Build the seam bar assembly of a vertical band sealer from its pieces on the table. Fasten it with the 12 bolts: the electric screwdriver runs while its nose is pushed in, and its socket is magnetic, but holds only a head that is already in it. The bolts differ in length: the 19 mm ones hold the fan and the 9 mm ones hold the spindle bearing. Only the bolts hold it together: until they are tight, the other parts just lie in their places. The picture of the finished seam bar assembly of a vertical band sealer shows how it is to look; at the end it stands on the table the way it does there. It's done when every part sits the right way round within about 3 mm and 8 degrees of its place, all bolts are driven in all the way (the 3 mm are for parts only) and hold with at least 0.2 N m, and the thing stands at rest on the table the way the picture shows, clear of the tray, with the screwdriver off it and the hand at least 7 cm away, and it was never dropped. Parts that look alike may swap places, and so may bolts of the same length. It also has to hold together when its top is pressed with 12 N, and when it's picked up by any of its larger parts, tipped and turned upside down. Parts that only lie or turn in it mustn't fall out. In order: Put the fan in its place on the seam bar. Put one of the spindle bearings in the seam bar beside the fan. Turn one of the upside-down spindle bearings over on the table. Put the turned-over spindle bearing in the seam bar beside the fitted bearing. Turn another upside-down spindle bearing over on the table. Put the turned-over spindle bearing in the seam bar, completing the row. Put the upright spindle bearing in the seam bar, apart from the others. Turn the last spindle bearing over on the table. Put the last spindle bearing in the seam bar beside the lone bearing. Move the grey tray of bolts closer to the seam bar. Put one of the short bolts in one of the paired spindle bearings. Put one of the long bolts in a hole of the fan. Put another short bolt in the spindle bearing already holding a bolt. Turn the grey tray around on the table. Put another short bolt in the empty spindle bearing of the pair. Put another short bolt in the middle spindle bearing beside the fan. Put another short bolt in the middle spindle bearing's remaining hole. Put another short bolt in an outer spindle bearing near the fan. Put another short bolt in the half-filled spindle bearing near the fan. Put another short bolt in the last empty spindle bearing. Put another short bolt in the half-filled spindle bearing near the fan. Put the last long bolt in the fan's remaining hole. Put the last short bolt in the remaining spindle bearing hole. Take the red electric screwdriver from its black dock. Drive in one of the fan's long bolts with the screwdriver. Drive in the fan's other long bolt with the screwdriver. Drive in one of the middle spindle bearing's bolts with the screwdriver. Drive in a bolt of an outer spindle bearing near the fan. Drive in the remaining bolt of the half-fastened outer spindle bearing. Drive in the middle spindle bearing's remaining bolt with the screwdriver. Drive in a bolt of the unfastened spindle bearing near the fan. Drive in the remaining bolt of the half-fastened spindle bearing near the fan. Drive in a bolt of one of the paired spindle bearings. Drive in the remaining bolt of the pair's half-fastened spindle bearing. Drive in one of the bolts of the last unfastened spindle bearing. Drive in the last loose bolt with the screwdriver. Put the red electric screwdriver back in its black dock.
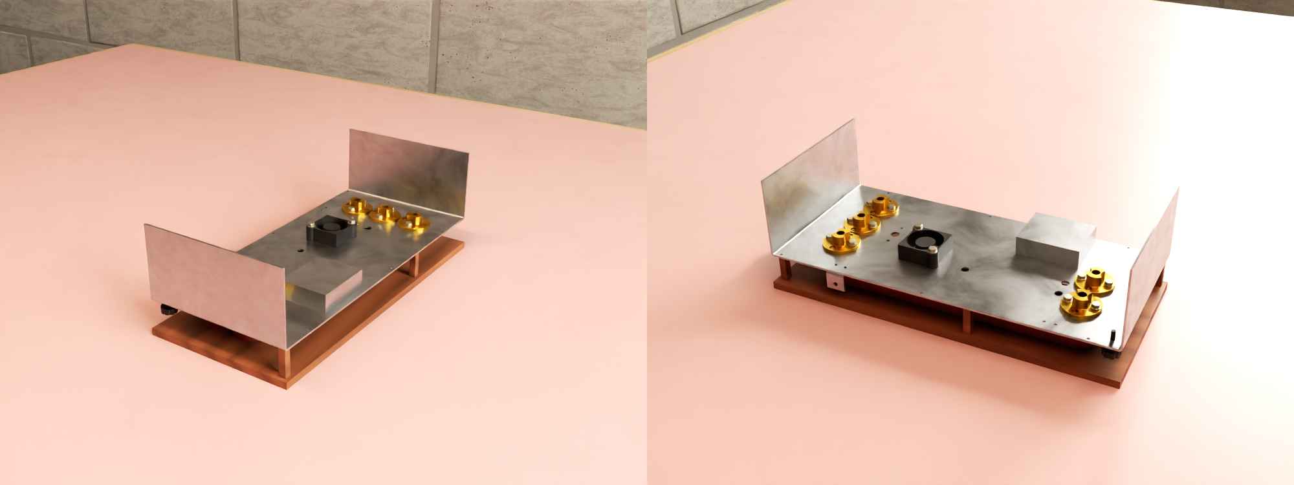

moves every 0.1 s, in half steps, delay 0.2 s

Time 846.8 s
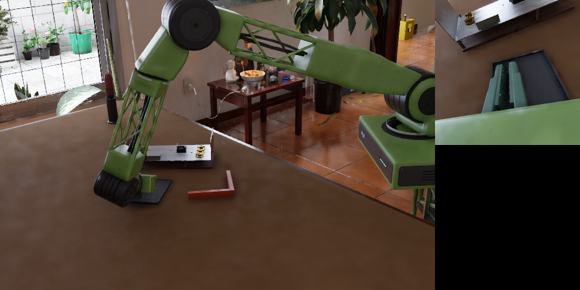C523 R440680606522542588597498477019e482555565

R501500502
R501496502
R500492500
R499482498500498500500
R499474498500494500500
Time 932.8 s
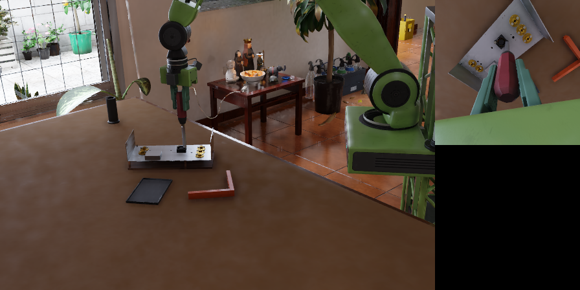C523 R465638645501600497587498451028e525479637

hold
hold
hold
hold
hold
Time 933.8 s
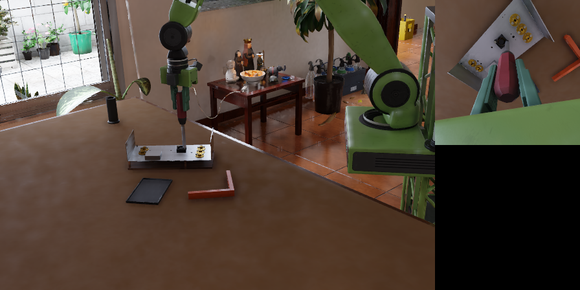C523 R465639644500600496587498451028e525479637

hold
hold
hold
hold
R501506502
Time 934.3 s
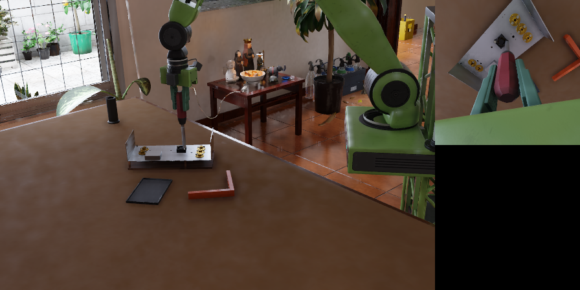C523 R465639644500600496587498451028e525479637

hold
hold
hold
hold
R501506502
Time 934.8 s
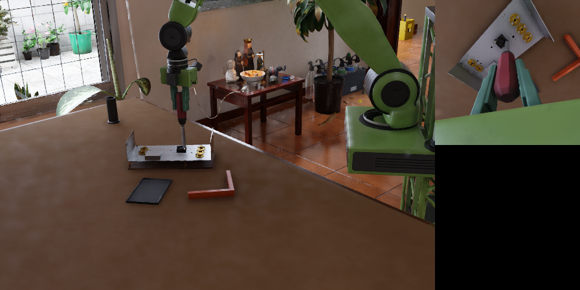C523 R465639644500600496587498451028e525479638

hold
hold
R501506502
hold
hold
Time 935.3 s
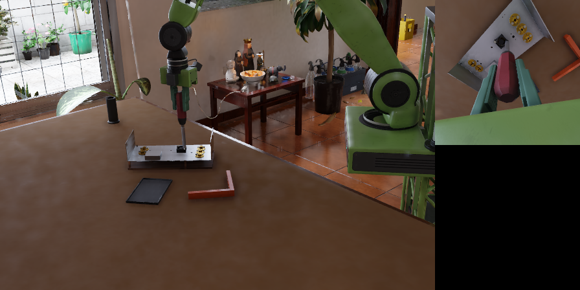C523 R465639644500600496587498451028e524479638

hold
hold
hold
R500506500
hold
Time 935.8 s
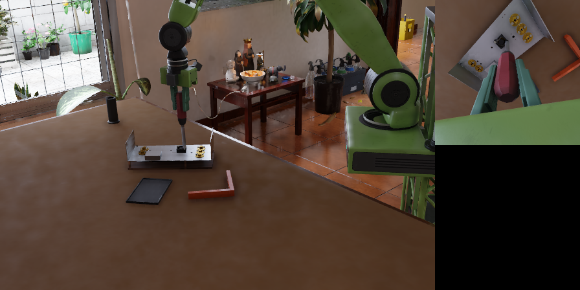C523 R465639645500600496587498451028e524479638

hold
hold
R503506501
hold
R501506502
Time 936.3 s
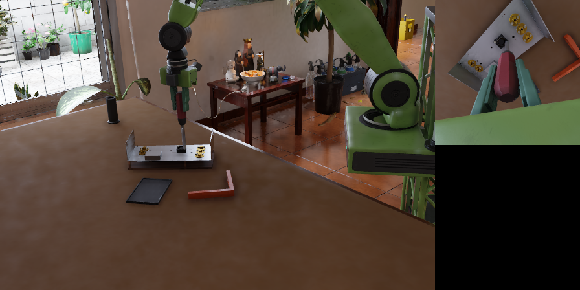C523 R465639644500600496587498451028e524479637

R501506502
hold
hold
R501508502
hold
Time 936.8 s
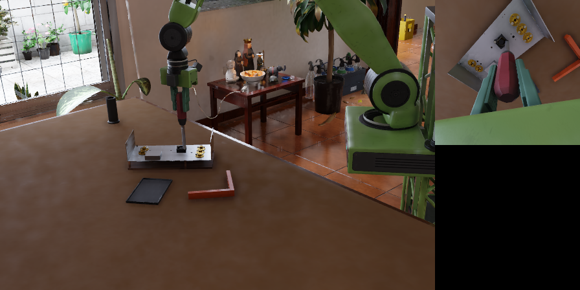C523 R465639644500600496587498451028e524479638

hold
hold
hold
hold
R501508502
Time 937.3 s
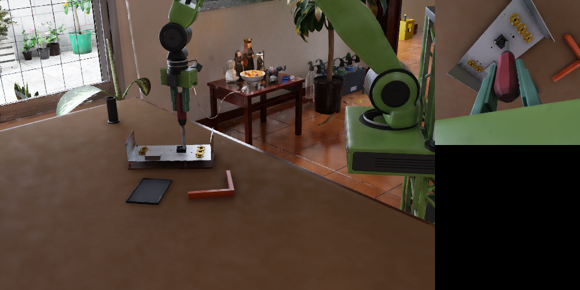C523 R465640644500600495587498451028e524479638

hold
hold
hold
hold
hold
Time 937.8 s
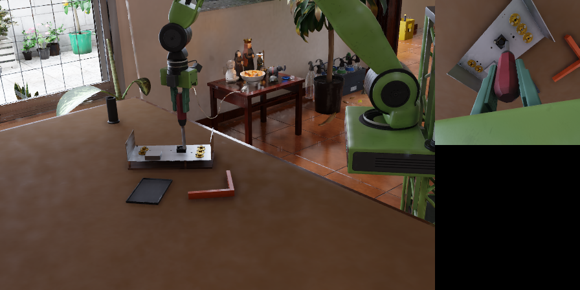C523 R465640644500600495587498451028e524479638

hold
hold
hold
R501508502
R501506502
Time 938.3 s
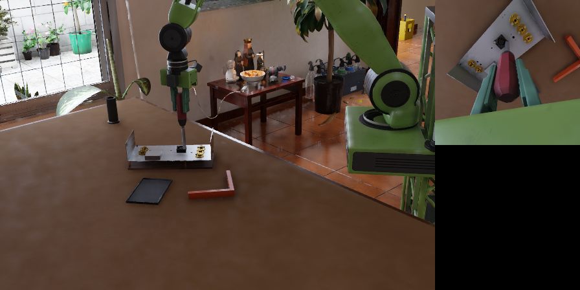C523 R465640645500600496587498451028e524480638

hold
hold
R500506500
hold
hold
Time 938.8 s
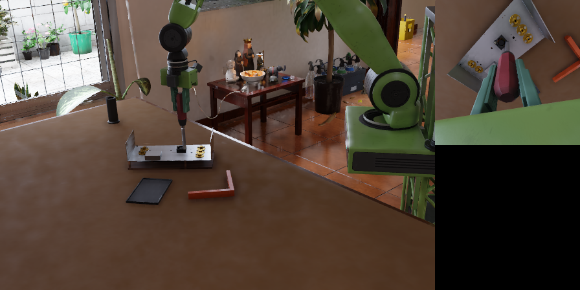C523 R465640645500600496587498451028e524480638

hold
hold
hold
R500506500
hold
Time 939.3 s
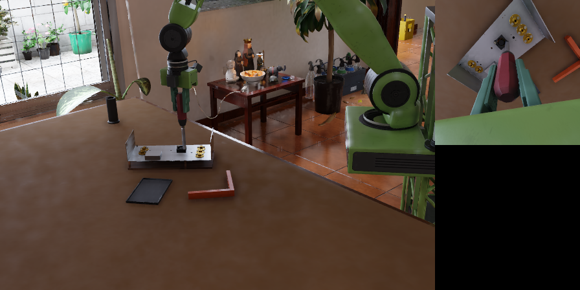C523 R465640645500600496587498451028e524480638

hold
hold
hold
hold
hold
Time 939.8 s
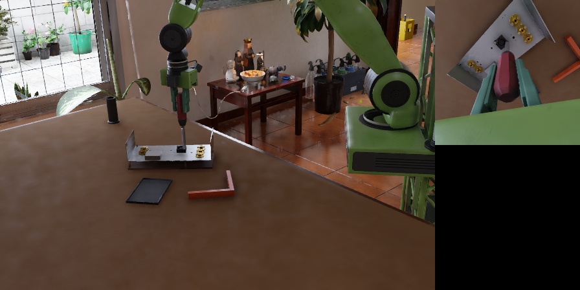C523 R465640645500600496587498451028e524480638

hold
hold
hold
hold
hold
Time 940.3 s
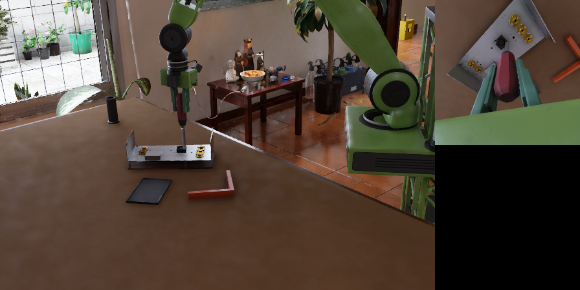C523 R465640645500600496587498451028e524480638

hold
hold
hold
hold
hold
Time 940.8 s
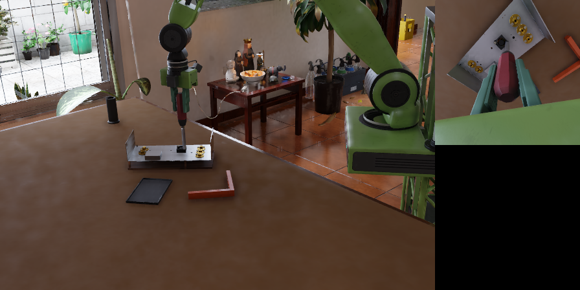C523 R465640645500600496587498451028e524480638

hold
hold
hold
hold
hold
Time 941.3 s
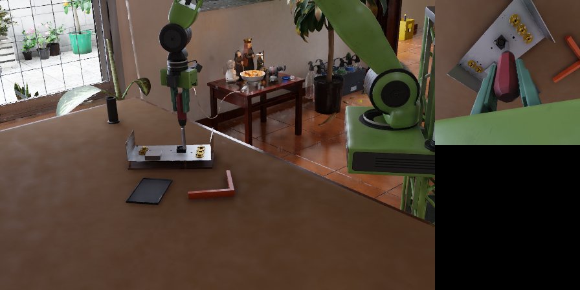C523 R465640645500600496587498451028e524480638

hold
hold
hold
hold
hold
hold
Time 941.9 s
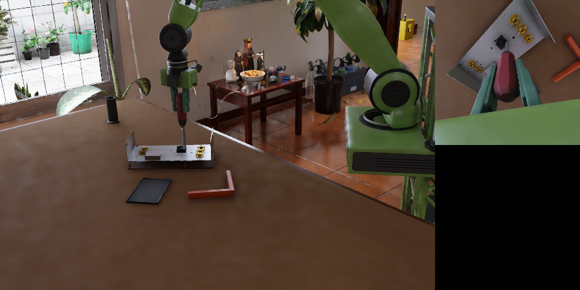C523 R465640645500600496587498451028e524480638

hold
hold
hold
hold
hold
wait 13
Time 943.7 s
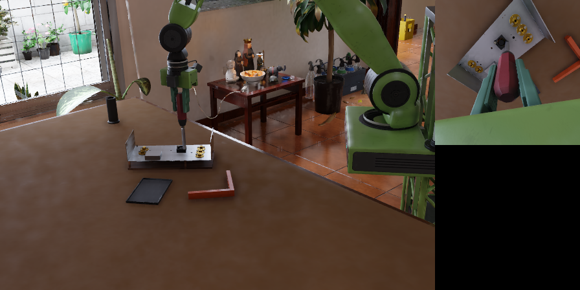C523 R465640645500600496587498451028e524480638

hold
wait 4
R500504500
R501500502
R501494502
R501486502
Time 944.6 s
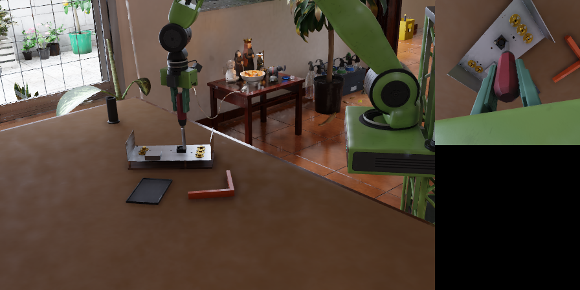C523 R465640645500600496587498451028e524479638

R500478500
R502472499
R510474499
R523478499
R537486498
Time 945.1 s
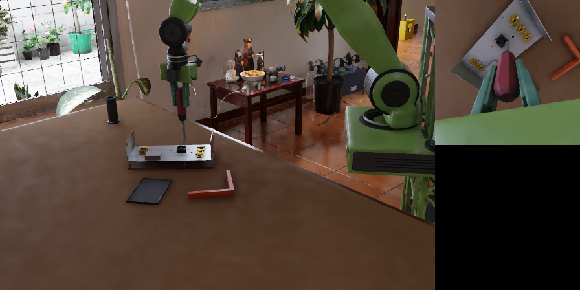C523 R466635645500600496587498451028e528476637

R543502496
R536516494
R521524495
R512524498
R504516501
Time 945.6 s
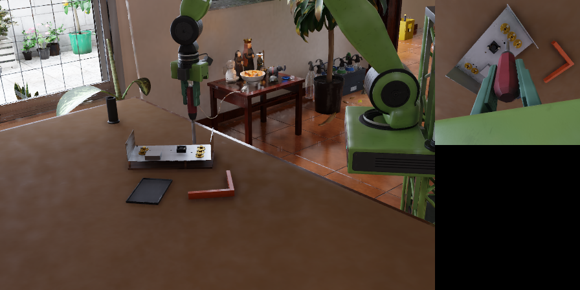C523 R474636643500600496587498451028e531474637

R503508501
hold
hold
hold
hold
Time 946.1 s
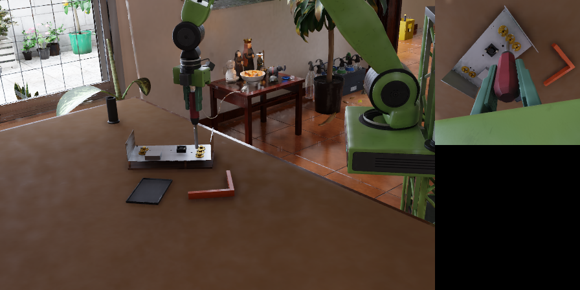C523 R475639644500600496587498451028e529476637

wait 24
R500502500
R500504500
R500506500
R502506499
R502506499
R502506499
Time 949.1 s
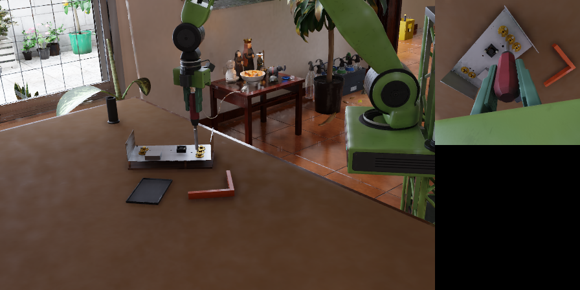C523 R475640644500600496587498451028e528476637

hold
R500508500
R501510502
hold
R502510499
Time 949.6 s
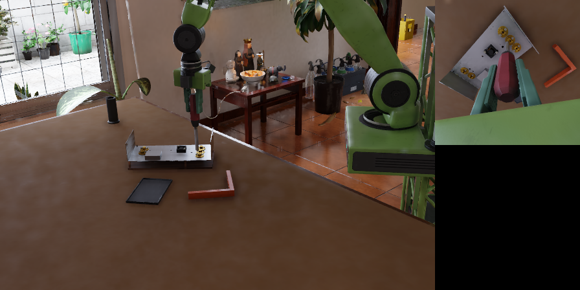C523 R475641644500600497587498451028e527477637

hold
hold
hold
hold
R500506500
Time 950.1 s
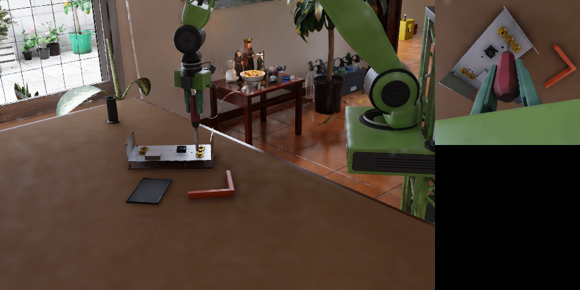C523 R475642644500600496587498451028e527477637

hold
hold
hold
R500506500
hold
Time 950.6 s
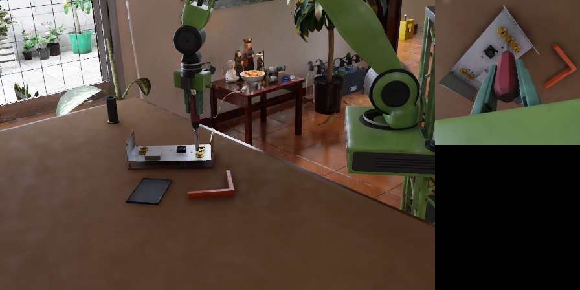C523 R475642643500600496587498451028e527477637

hold
R500506500
hold
hold
R501508502
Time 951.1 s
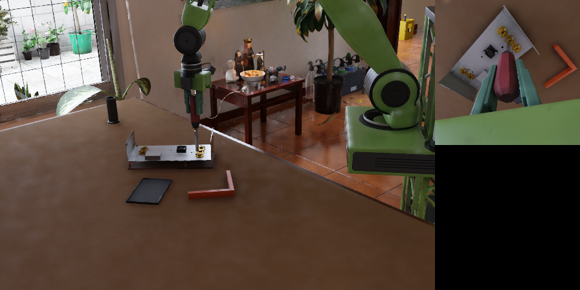C523 R475642643500600496587498451028e527477637

hold
R500506500
hold
hold
hold
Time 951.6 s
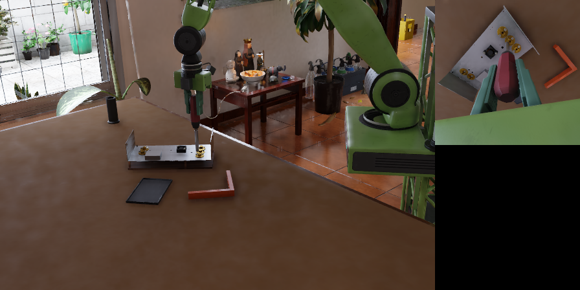C523 R475642643500600496587498451028e527477637

hold
R498508501
hold
hold
hold
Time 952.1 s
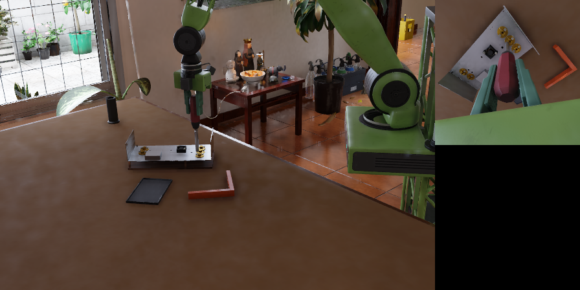C523 R475642643500600496587498451028e526478637

hold
R501508502
hold
hold
hold
